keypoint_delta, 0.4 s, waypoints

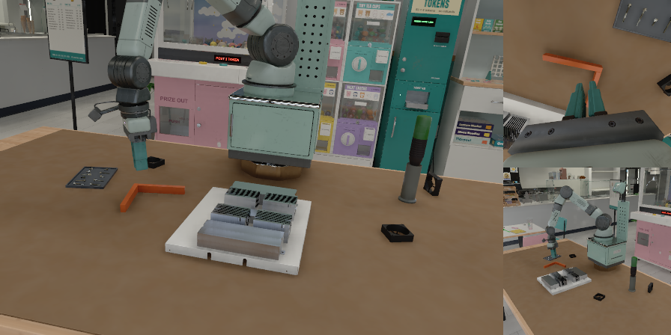R -251 341 952, 8 100 4, -43 0 90, 11. Camera 428, 2 33 94, 100 -7 0

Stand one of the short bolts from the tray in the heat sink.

R352530573498498491519498497
